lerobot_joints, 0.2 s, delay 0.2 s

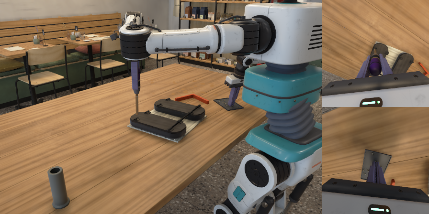R joints 50 41 -79 118 43 -88 83, 396 -151 17, 22 -3 -97, 14 99 0, 2. L joints 84 68 -79 99 88 -96 -96, 452 383 205, 1 0 -100, 80 -60 0, 32. Torso joints 377. Base. Camera -483 880 565, 76 -51 -40, -55 -83 0
{"right_j1.pos": 49.8, "right_j2.pos": 40.6, "right_j3.pos": -79.3, "right_j4.pos": 117.9, "right_j5.pos": 43.1, "right_j6.pos": -87.7, "right_j7.pos": 82.8, "right_grip.pos": 1, "left_j1.pos": 84.2, "left_j2.pos": 67.7, "left_j3.pos": -78.7, "left_j4.pos": 99.4, "left_j5.pos": 88.4, "left_j6.pos": -96.0, "left_j7.pos": -95.5, "left_grip.pos": 25, "t1.pos": 376.9, "forward.pos": 0.0, "left.pos": 0.0, "turn_left.pos": 0.0}

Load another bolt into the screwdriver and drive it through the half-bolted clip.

{"right_j1.pos": 53.2, "right_j2.pos": 42.0, "right_j3.pos": -78.1, "right_j4.pos": 120.8, "right_j5.pos": 48.3, "right_j6.pos": -89.0, "right_j7.pos": 77.0, "right_grip.pos": 0, "left_j1.pos": 84.3, "left_j2.pos": 67.7, "left_j3.pos": -78.6, "left_j4.pos": 99.5, "left_j5.pos": 88.4, "left_j6.pos": -96.1, "left_j7.pos": -95.5, "left_grip.pos": 0, "t1.pos": 377.4, "forward.pos": 0.0, "left.pos": 0.0, "turn_left.pos": 0.0}
